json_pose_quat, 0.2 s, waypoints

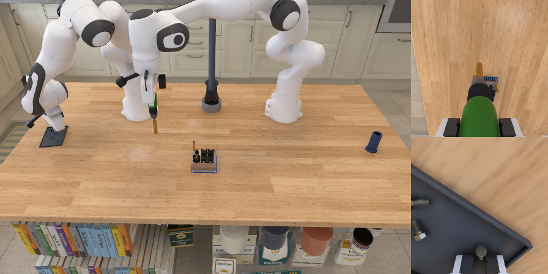R 214 -730 16, 1 0 -100, -70 -72 0, 11. L 468 -201 331, 0 0 -100, -100 -9 0, 35. Camera 1416 6 894, -79 -2 -61, -2 100 0
{"right": {"position": [0.214, -0.730, 0.016], "rotation": [0.001, -0.926, 0.377, -0.002], "gripper": 0.011}, "left": {"position": [0.468, -0.201, 0.331], "rotation": [0.001, 0.737, -0.676, -0.001], "gripper": 0.035}}

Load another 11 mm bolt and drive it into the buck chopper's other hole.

{"right": {"rotation": [0.002, -0.925, 0.381, -0.002], "gripper": 0.000}, "left": {"position": [0.468, -0.201, 0.332], "rotation": [0.002, 0.733, -0.680, 0.000], "gripper": 0.000}}
